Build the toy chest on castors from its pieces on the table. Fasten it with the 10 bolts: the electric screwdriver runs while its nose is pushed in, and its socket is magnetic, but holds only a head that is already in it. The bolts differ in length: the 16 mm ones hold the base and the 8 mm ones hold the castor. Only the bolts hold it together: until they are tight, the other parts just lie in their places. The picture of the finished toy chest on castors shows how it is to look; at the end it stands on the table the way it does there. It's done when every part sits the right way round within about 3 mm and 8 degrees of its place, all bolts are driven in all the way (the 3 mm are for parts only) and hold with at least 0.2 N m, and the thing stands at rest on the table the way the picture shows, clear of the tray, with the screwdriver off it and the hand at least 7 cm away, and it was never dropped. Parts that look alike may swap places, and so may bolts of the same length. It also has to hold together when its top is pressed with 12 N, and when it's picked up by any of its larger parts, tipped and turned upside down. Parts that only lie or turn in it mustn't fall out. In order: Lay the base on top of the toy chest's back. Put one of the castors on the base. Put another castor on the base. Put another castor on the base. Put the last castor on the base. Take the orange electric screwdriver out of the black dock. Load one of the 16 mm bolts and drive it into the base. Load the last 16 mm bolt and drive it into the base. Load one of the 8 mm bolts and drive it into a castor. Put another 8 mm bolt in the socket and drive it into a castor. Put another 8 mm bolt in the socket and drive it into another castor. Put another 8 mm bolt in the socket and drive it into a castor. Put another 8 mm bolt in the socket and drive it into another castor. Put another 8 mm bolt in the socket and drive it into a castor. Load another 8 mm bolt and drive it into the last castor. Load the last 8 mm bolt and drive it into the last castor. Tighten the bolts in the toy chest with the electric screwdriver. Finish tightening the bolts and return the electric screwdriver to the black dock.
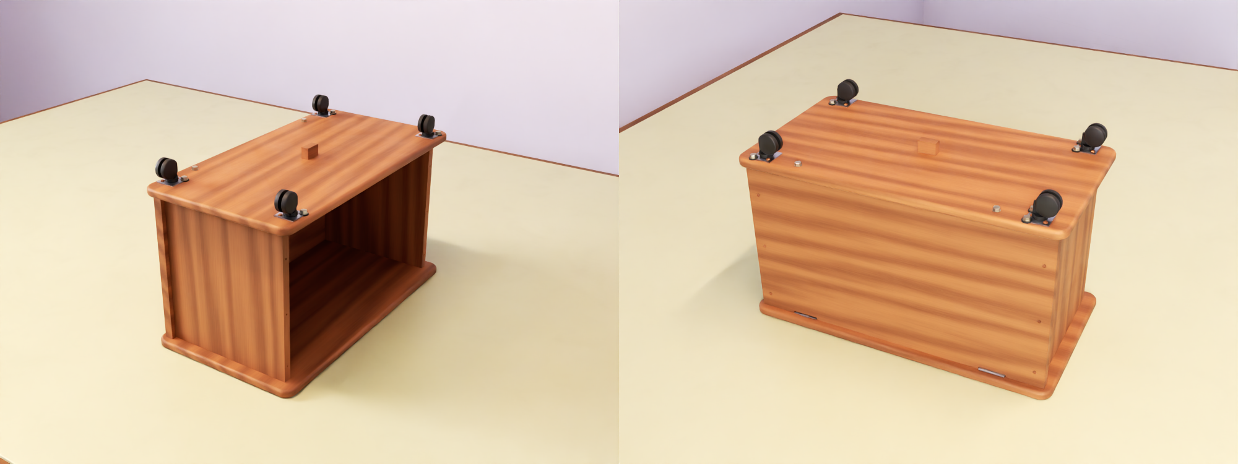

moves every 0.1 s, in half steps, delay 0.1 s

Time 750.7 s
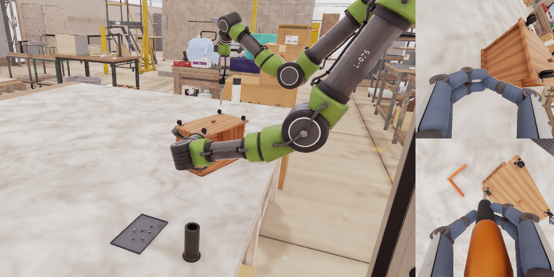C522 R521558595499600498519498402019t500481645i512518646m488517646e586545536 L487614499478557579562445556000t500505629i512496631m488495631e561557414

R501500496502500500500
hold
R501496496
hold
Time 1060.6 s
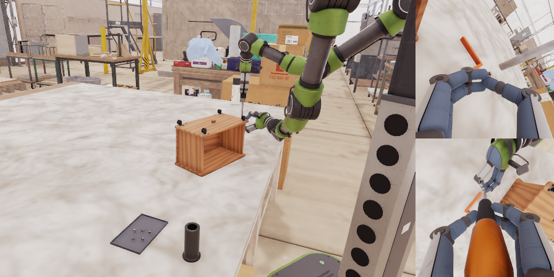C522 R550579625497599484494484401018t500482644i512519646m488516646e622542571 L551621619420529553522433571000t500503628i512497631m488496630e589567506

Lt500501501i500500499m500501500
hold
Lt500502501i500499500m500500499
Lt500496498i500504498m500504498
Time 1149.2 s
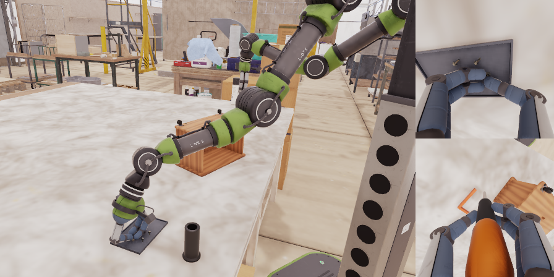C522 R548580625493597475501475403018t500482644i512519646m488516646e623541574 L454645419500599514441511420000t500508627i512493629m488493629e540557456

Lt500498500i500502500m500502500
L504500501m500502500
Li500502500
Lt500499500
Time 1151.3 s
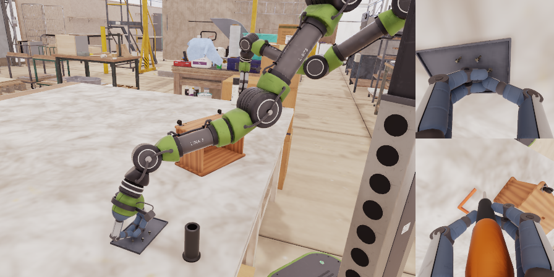C522 R548580625493597475501475403018t500482644i512519646m488516646e623541574 L454643419500599514441511420000t500505627i512496629m488496630e541557456

L504492501t500499500
L502478500
L502470500
L502474500
hold
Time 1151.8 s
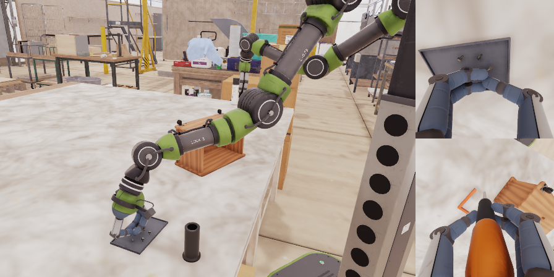C522 R548580625493597475501475403018t500482644i512519646m488516646e623541574 L454641419500599514441511420000t500505628i512496629m488496630e542558456

hold
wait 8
L502496498
L502488498t500501500i500499500m500499500
L502478498t500502501i500498501m500498500
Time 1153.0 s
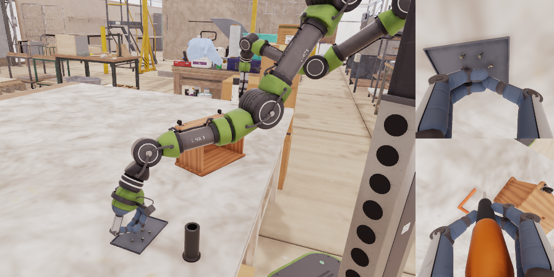C522 R548580625493597475501475403018t500482644i512519646m488516646e623541574 L454639419500599514441511420000t500505628i512496629m488496630e542558457

L502472498t500511501i500489501m500490500
L502470498t500512501i500485501m500487500
L502478500t500513501m500487501
L502486500
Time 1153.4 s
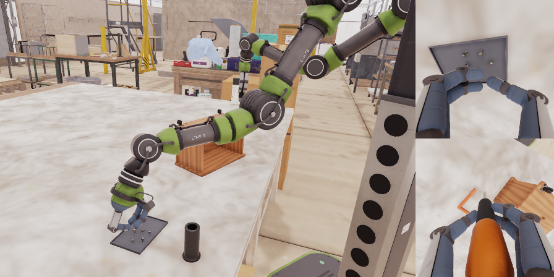C522 R548580625493597475501475403018t500482644i512519646m488516646e623541574 L453635419499599514441511420009t500514629i512487630m488488630e543559457

Lt500504500
Lt500501500
hold
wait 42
L503496496492494500500
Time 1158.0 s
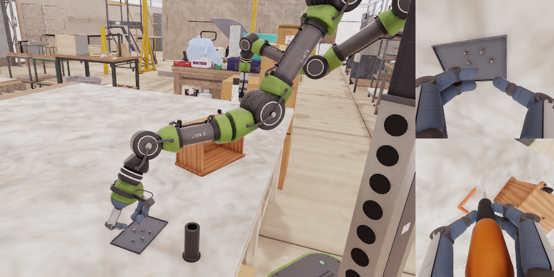C522 R548580625493597475501475403018t500482644i512519646m488516646e623541574 L453634419500599514441511420024t500521629i512480631m488480631e543559457

L503496493484486499500
L503510493480482498500
L503524493480484498500
L503532494486488499500
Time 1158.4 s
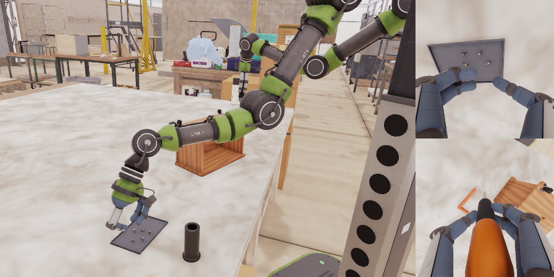C522 R548580625493597475501475403018t500482644i512519646m488516646e623541574 L454635418500600505447504415024t500521629i512480631m488480631e543559458

L503530496
L504520499
L504508499498500500500
hold
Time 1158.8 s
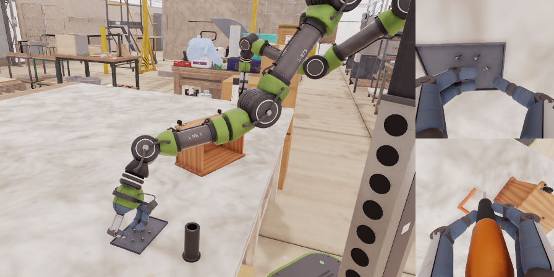C522 R548580625493597475501475403018t500482644i512519646m488516646e623541574 L454640418500600501450500413024t500521629i512480631m488480631e541558459

hold
L502498500
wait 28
Lt500495500i500505500m500505500
L502502500500494500500
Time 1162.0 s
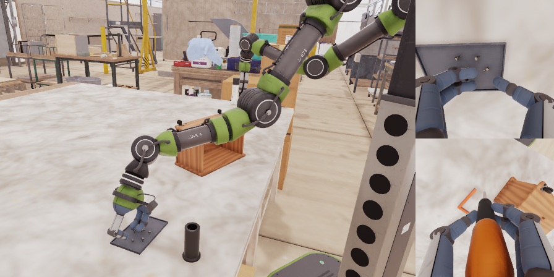C522 R548580625493597475501475403018t500482644i512519646m488516646e623541574 L454640418500600500450500413024t500521629i512480631m488480631e541558459

L502506500500490500500t500495500i500505500m500505500
L500510500502486500500t500499499i500501499m500501499
L500512500502484500500t500497499i500503499m500503499
L502512500t500495497i500504498m500504498
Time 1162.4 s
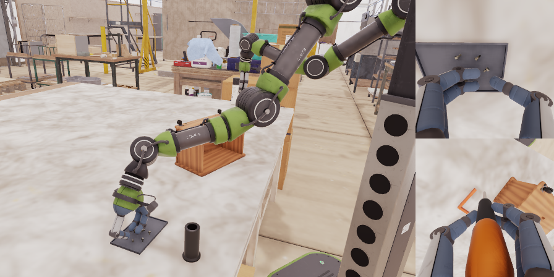C522 R548580625493597475501475403018t500482644i512519646m488516646e623541574 L453641418500600500454500411014t500516629i512485631m488485631e540557459

L504510501500492500500
L502508500t500496498i500503499m500503499
L502506498t500498500
L504508499t500503503i500498502m500498502
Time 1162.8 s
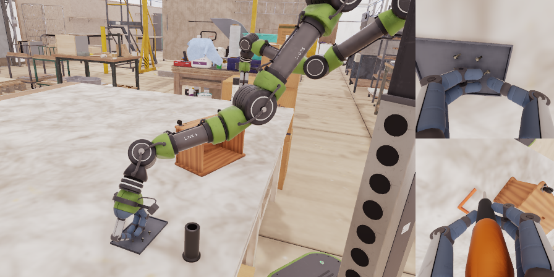C522 R548580625493597475501475403018t500482644i512519646m488516646e623541574 L453643418500600501459501409005t500511627i512489629m488489629e537556458

L504508499i500498502m500498502
L504506499
L502498500
L504496501
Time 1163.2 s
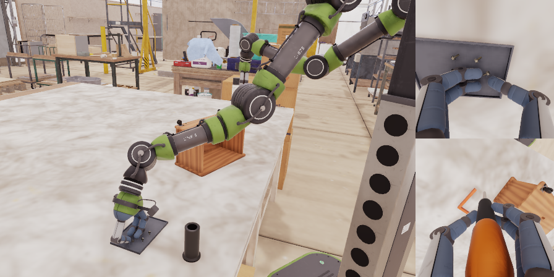C522 R548580625493597475501475403018t500482644i512519646m488516646e623541574 L453645418500600501459501409008t500514629i512487631m488488630e536555458

Lm500499501
hold
hold
hold
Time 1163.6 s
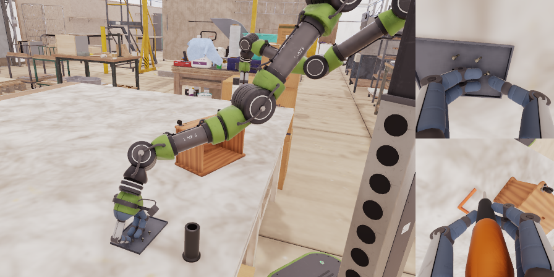C522 R548580625493597475501475403018t500482644i512519646m488516646e623541574 L453645418500600501459501409009t500514629i512487631m488487631e537555458

hold
hold
hold
L504500499t500498500i500502500m500502500
Lt500498499i500501499m500502499
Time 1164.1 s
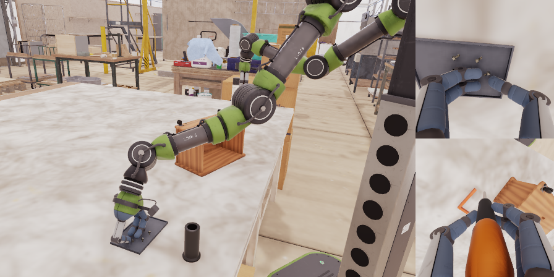C522 R548580625493597475501475403018t500482644i512519646m488516646e623541574 L453645418500600501459501409009t500514629i512487631m488487631e537555458

L504502499t500496498i500503499m500504498
Lt500495497i500504498m500504498
L502502498
Lt500497499i500503499m500503499
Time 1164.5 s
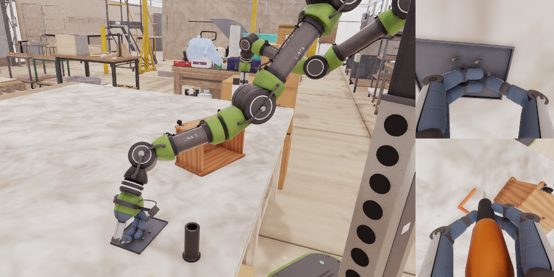C522 R548580625493597475501475403018t500482644i512519646m488516646e623541574 L454645418500600501459501409002t500510628i512490630m488491629e537555458

Lt500499500
L502500500t500499500i500502500
Lt500498500m500502500
L504500501
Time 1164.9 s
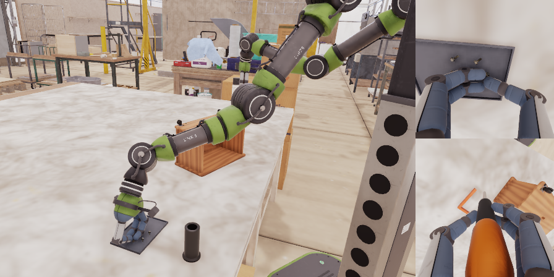C522 R548580625493597475501475403018t500482644i512519646m488516646e623541574 L453646418500600501459501409000t500507626i512493629m488493629e536555458

Li500501500
Lt500499500i500502500m500502500
hold
Lt500499500
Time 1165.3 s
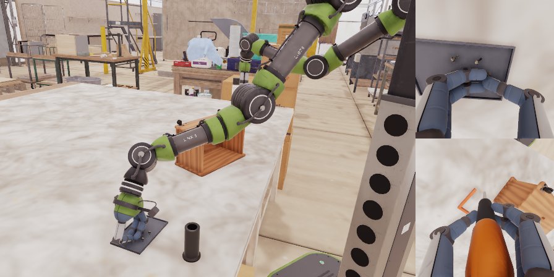C522 R548580625493597475501475403018t500482644i512519646m488516646e623541574 L453646418500600501459501409000t500506626i512494628m488495628e536555458

hold
Lt500498500i500501500
hold
hold
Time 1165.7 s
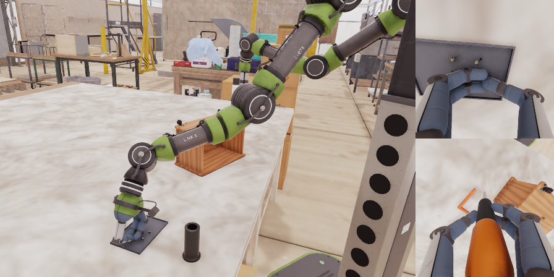C522 R548580625493597475501475403018t500482644i512519646m488516646e623541574 L453646418500600501459501409000t500505626i512495629m488495629e536555458

Li500502500m500502500
hold
hold
hold
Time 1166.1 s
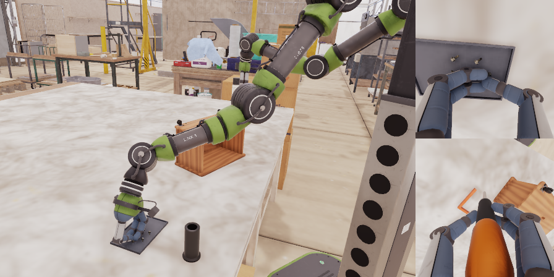C522 R548580625493597475501475403018t500482644i512519646m488516646e623541574 L453646418500600501459501409000t500505627i512495629m488496629e536555458

L502496498t500499500
L504488499
L502480500
L500474500t500499500
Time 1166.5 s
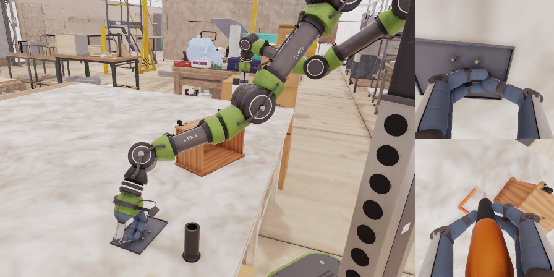C522 R548580625493597475501475403018t500482644i512519646m488516646e623541574 L454645418500600501459501409000t500505627i512496629m488496629e536555458

L502472500
L502470500
L502476498
hold
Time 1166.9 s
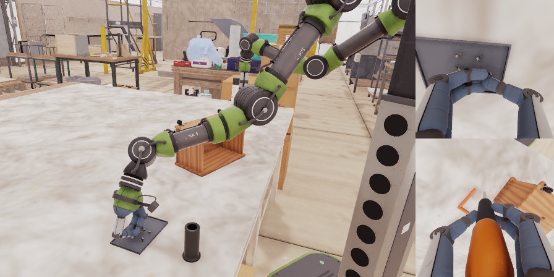C522 R548580625493597475501475403018t500482644i512519646m488516646e623541574 L453641418500600501459501409000t500505627i512495630m488496629e539557459

L504494499
hold
hold
hold
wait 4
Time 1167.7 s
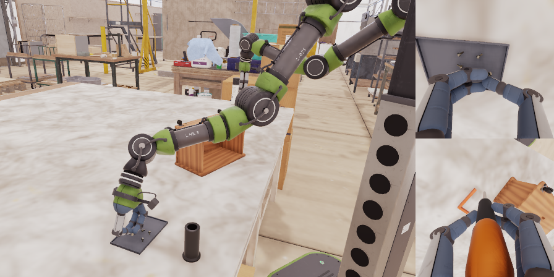C522 R548580625493597475501475403018t500482644i512519646m488516646e623541574 L453640418500600501459501409000t500505627i512495630m488496629e539557459

hold
hold
hold
hold
Ri500482493
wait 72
Lt500498499i500502499m500502499
Lt500497499
Li500503499
Lm500503499
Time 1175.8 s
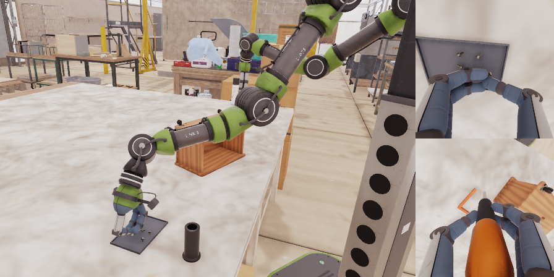C522 R548580625493597475501475403018t500482644i512519646m488516646e623541574 L453640418500600501459501409000t500504627i512495630m488496629e539557459

hold
Lm500502499
Lt500499500i500501499
hold
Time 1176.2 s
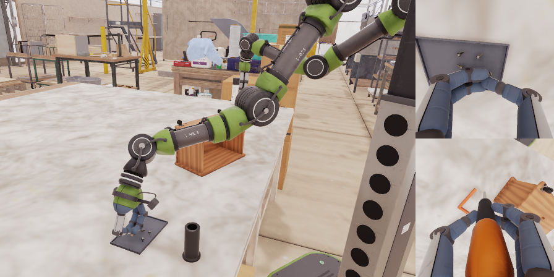C522 R548580625493597475501475403018t500482644i512519646m488516646e623541574 L453640418500600501459501409000t500504627i512497630m488496630e539557459

hold
hold
Lm500502499
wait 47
R504492499
R504482499
R504464501
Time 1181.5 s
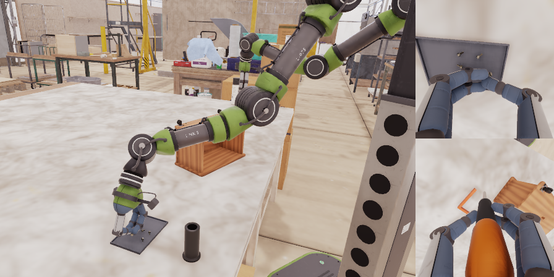C522 R548579625493597475501475403018t500482644i512519646m488516646e623541574 L453640418500600501459501409000t500504628i512497630m488496630e539557459

R504440503
R506416503
R504396499
R505388497
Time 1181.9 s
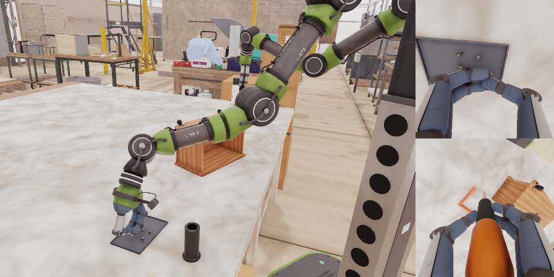C522 R548569625493597475501475403018t500482644i512519646m488516646e621539575 L453640418500600501459501409000t500504628i512497630m488496630e539557459

R503394494
R503412496
R502438498
R502460502
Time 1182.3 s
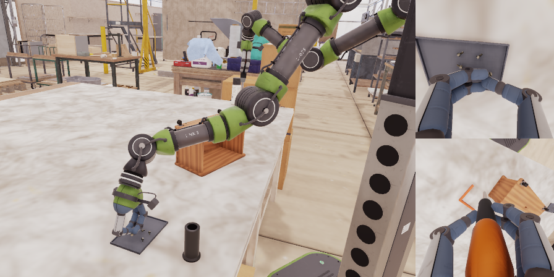C522 R548553625492597475501475403018t500482644i512519646m488516646e618533578 L453640418500600501459501409000t500504628i512497630m488496630e539557459

R504480501
R504488501
hold
hold
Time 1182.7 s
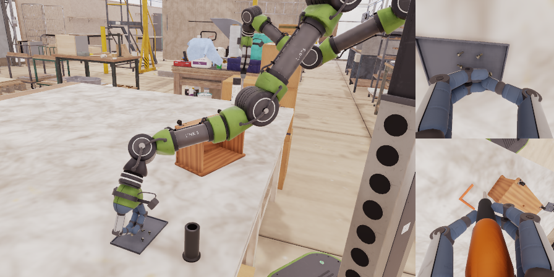C522 R548550625493597475501475403018t500482644i512519646m488516646e616531579 L453640418500600501459501409000t500504628i512497630m488496630e539557459

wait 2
L502496500
R504484499e498484502 L502484500e496486499
R504468499e498468500 L502468500e496470499
R504454499e498454500 L502456498e496456499
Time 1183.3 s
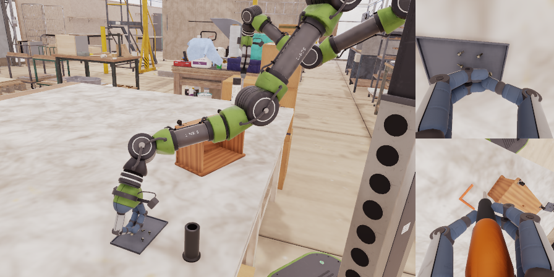C522 R548549625493597475501475403018t500482644i512519646m488516646e616531579 L453638418500600501459501409000t500504628i512497630m488496630e539557459

R504458499 L504458499e496456499
R504472499 L504472499
hold
hold
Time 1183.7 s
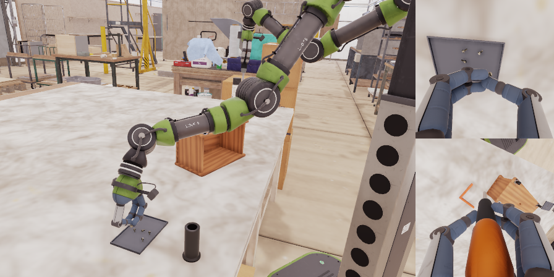C522 R548543625493597475501475403018t500482644i512519646m488516646e616524579 L453632418500600501459501409000t500504628i512497630m488496630e539550459

hold
hold
hold
hold
hold
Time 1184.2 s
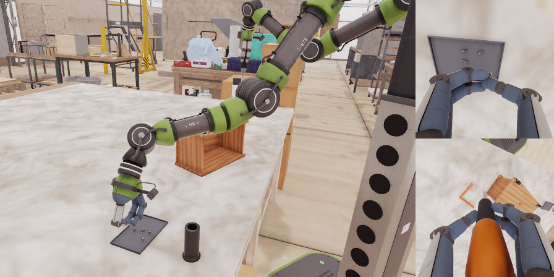C522 R548543625493597475501475403018t500482644i512519646m488516646e616524579 L453632418500600501459501409000t500504628i512497630m488496630e539550459

B497504504
B491514512
B482527523
B474538532
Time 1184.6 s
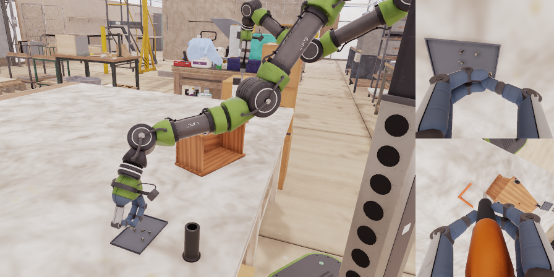C522 R546543623493596474503475403018t500482644i512519646m488516646e614524576 L454632414500600500461500408000t500504628i512497630m488496630e539550455

B469545539
B466549543
B466548543
B470544538
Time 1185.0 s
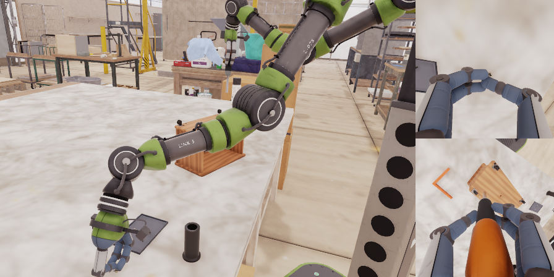C522 R523542589496597475513475404018t500482644i512519646m488516646e597524552 L454633372500600501471501404000t500504628i512497630m488496630e535550424

B476535531
B483524522
B492512511
B497508506
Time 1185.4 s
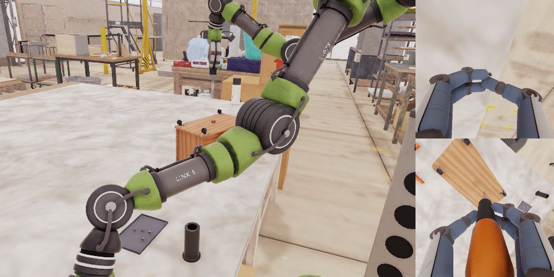C522 R507542559498597475522475406018t500482644i512519646m488516646e584524530 L459633337500600501480501402000t500504628i512497630m488496630e535551397

B495514510
B489525519
B485537528
B481546534
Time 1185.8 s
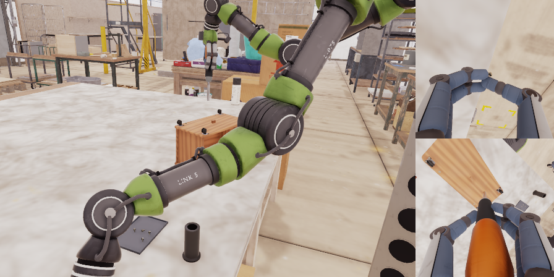C522 R502543554499596473525474407018t500482644i512519646m488516646e579524522 L461631328500600499483499401000t500504628i512497630m488496630e534550387

B478551537
B478551538
B480548536
B482542532
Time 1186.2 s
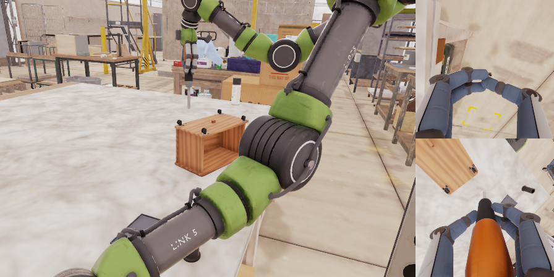C522 R483542514502597475535476410018t500482644i512519646m488516646e564524495 L466633287500600501494501400000t500504628i512497630m488496630e533550356

B485533526
B490523518
B496511509
hold
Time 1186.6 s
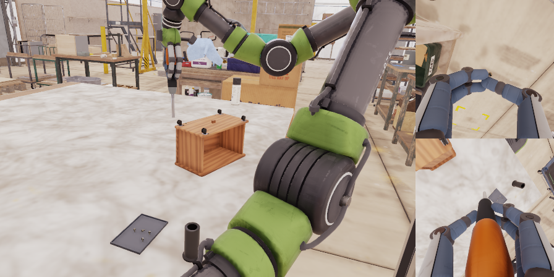C522 R473542488504597475542475413018t500482644i512519646m488516646e554524475 L474633260500600501501501400000t500504628i512497630m488496630e535551335

hold
hold
hold
hold
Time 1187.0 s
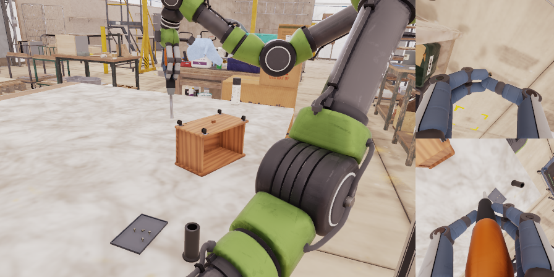C522 R473543489504596474542475413018t500482644i512519646m488516646e554524475 L474632260500600500502500400000t500504628i512497630m488496630e535551334

hold
hold
hold
hold
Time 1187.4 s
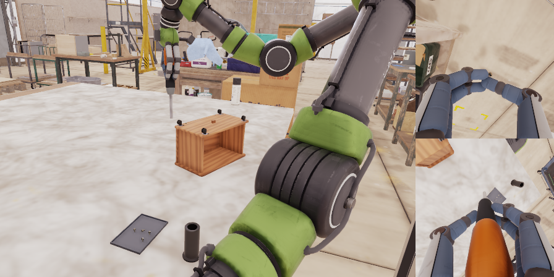C522 R472542487504597475542475413018t500482644i512519646m488516646e554524474 L474633259500600501502501400000t500504628i512497630m488496630e534550333

hold
hold
hold
hold
